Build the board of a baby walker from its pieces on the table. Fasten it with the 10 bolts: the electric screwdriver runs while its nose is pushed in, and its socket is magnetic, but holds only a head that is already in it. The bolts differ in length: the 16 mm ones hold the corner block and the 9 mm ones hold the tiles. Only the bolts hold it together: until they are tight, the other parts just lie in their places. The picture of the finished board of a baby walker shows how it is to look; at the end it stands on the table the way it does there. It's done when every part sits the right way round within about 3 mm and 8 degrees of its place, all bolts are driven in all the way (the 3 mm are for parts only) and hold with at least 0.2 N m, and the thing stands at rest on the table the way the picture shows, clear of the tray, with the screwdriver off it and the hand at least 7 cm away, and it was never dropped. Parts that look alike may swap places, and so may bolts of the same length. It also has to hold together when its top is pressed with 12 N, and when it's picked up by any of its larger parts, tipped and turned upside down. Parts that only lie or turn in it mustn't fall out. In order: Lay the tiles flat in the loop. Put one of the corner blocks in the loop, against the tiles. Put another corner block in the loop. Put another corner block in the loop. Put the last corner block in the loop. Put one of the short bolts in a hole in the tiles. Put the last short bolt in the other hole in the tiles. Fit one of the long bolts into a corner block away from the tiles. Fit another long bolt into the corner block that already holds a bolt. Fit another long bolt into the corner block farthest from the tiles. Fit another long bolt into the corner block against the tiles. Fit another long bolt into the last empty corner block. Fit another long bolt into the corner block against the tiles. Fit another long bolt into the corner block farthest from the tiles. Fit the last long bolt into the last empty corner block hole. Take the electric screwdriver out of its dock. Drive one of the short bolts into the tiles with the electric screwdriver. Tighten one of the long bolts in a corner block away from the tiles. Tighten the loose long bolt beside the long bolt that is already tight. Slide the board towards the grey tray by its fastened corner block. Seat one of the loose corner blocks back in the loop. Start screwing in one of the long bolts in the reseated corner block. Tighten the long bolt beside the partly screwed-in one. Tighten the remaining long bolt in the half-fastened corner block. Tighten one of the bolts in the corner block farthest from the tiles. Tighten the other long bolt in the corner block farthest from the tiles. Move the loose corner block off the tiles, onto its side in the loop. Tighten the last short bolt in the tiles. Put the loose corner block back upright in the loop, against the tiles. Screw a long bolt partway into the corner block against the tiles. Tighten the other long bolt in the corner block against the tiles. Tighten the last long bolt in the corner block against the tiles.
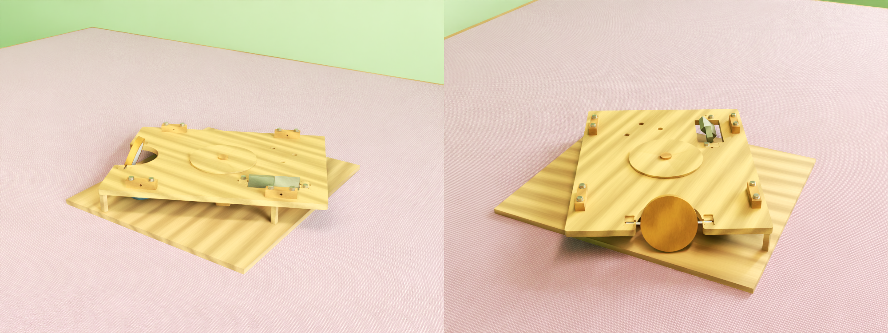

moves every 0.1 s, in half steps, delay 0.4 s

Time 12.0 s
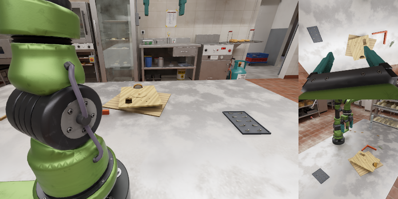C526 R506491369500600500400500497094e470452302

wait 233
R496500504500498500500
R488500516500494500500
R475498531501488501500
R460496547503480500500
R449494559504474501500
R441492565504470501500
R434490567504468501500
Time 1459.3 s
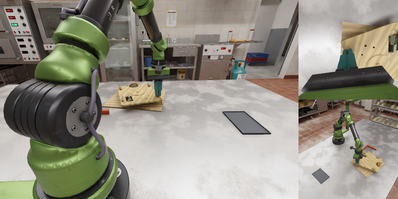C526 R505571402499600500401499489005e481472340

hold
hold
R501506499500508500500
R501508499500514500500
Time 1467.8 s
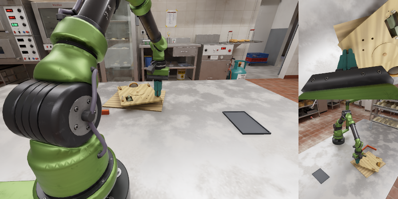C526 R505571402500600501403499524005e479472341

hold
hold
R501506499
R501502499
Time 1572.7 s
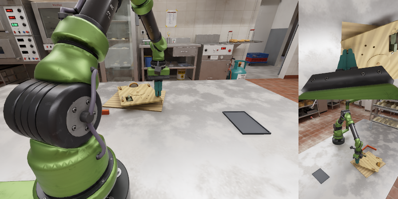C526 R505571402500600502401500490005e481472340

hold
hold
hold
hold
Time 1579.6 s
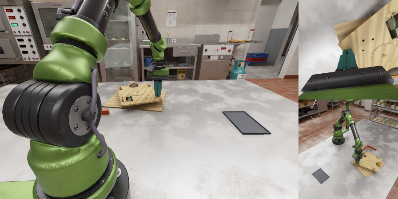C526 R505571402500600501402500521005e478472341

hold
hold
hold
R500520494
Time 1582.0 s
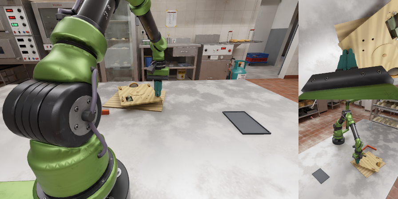C526 R505571402500600501402500521006e478472341

hold
hold
hold
hold
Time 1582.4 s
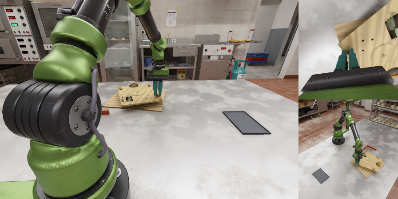C526 R505571402500600501402500521011e478472341

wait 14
R501498499500494500500
R501498499499486501500
R501500499499476501500
R501502499500468500500
R500500500500464500500
R501500501500464500500
R500500500500464500500
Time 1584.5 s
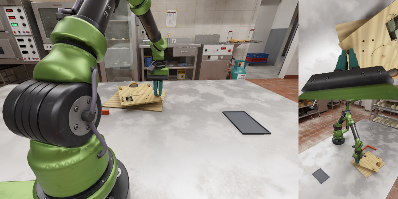C526 R505570402500600500401500517011e479472341

R501500499501466499500
R500500500501466499500
R499500499500464500500
R499500499500464500500
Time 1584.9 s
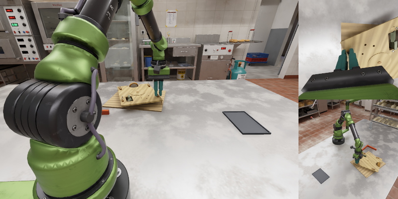C526 R505571402500600500400500492011e481472340

R500500500500466500500
R499500501500466500500
R500500500500466500500
R501500499500464500500
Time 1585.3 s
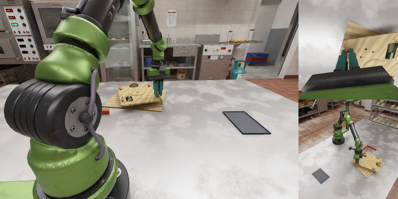C526 R505571402500600501406500466011e482472339

R500500500500466500500
R500500500500472500500
R500500500500480500500
R500500500500490500500
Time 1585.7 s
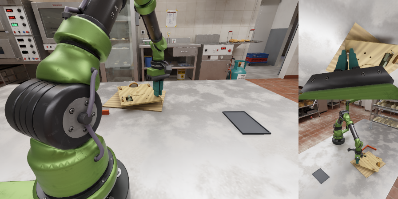C526 R505571402500600501418500443011e484472339

hold
hold
hold
hold
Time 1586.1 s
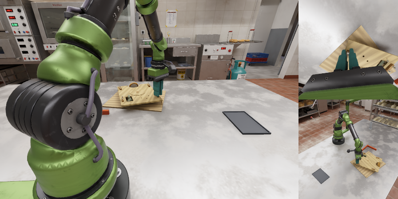C526 R505571402500600501431500427011e485472338

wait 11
R499502501
R500504503
hold
hold
hold
hold
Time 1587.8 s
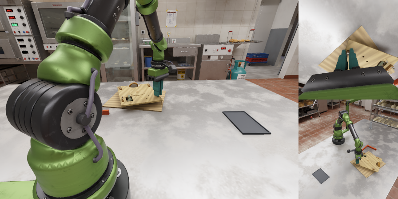C526 R505571402500600501432500427011e486472338

hold
hold
hold
hold
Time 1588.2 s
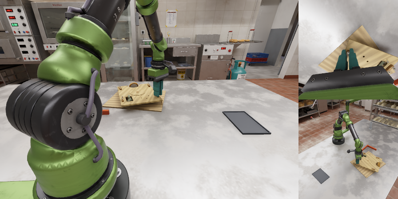C526 R505571402500600501432500427011e486472339

hold
hold
hold
hold
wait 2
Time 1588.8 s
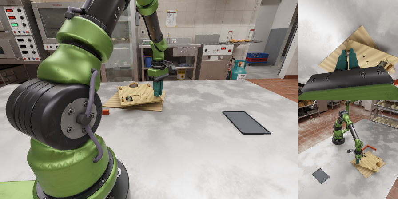C526 R505571402500600501432500427011e486472339

R500500500500500500489
hold
hold
hold
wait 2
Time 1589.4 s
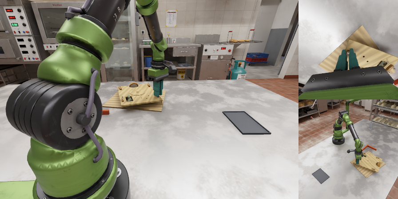C526 R505571402500600501432500427011e486472339

hold
hold
hold
hold
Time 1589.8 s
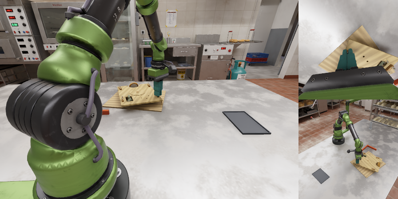C526 R505571402500600501432500426005e486472338

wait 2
R500502500
R500506500
R499508499
R500512497
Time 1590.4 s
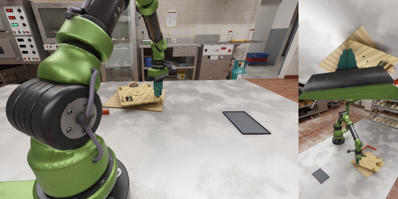C526 R505571402500600501432500426005e486472338

R498516496
R498518496
R498522496
R498524496
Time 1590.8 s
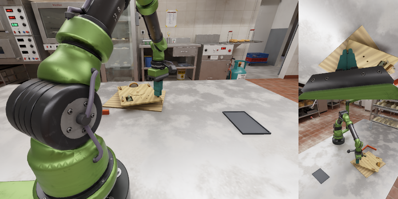C526 R505571402500600501432500426005e486472338

R498526496
R497528494
R498530493
hold
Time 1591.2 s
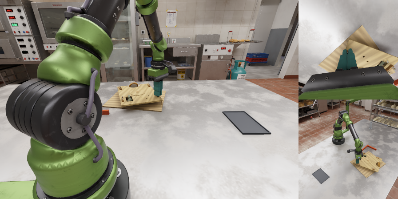C526 R505571402500600501432501426005e485472338

hold
hold
hold
hold
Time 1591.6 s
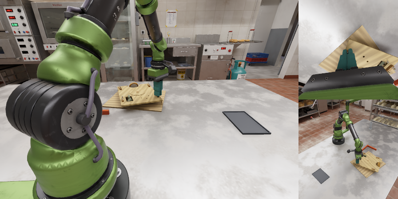C526 R505571402500600502432501426005e485472338

R497530494499510501500
R497530494499520501500
R497530494497528503500
R497528494496530502500
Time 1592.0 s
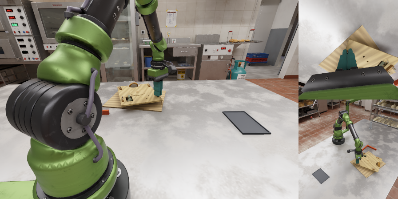C526 R505571402500600502432501426005e485472338

R498528493496532502500
R498528493499532501500
R498528493499530501500
R500528492497530500500
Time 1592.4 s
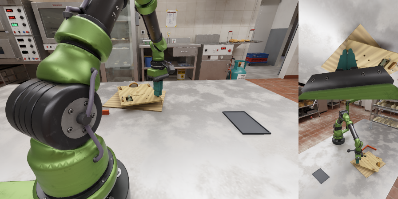C526 R505571402500600502424501434005e485472338

R498528493496530502500
R498528493496530502500
R498528493496530502500
R498528493497530500500
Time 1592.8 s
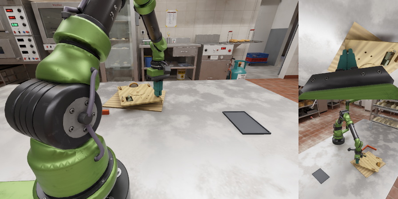C526 R505571402500600502412501452005e483472339

R498528493499530501500
R498528493497530503500
R498528493496530502500
R498528493497530500500
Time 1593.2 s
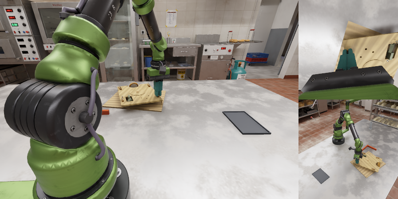C526 R505571402500600502404501471005e482472340

R498528493497530500500
R498528493496530502500
R498528493497532503500
R498528493497532503500
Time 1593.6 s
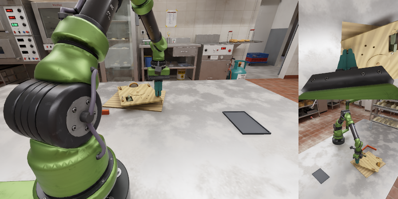C526 R505571402500600502400500492005e480472340

R498528493497532500500
R498526493497530500500
R498526493496522502500
hold
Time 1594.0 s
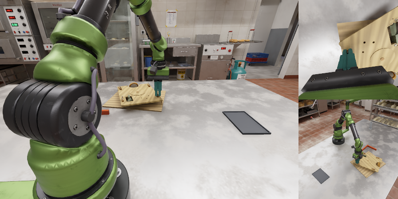C526 R505571402500600502401500512005e479472341

hold
hold
hold
hold
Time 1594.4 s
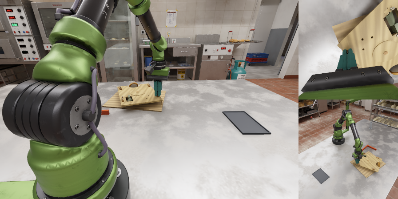C526 R505571402500600502405500530005e478472341

R500522494
R498518496
R500514497
R500510497
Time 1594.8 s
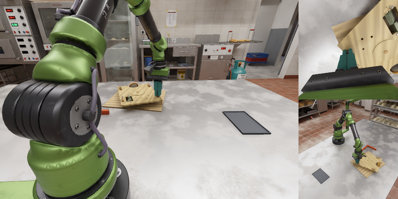C526 R505571402500600502405500532005e478472341

R500504500
R500502500
R501500501
hold
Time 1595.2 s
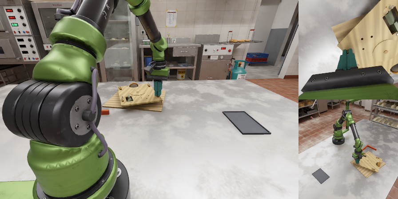C526 R505571402500600501405499532005e478472341

hold
hold
hold
hold
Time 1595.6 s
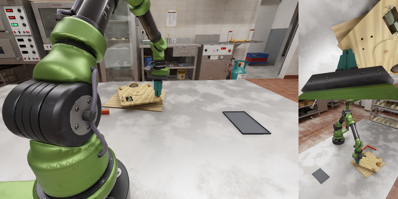C526 R505571402500600501405500532005e478472342

hold
R501500501500500500515
R501500501500500500506
hold
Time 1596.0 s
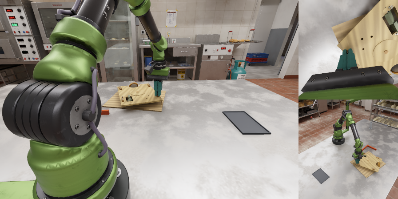C526 R505571402500600500405499532005e478472342

R500502500
hold
hold
hold
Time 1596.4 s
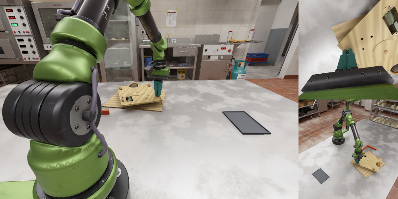C526 R505571402500600501405499532012e478472342

hold
hold
hold
hold
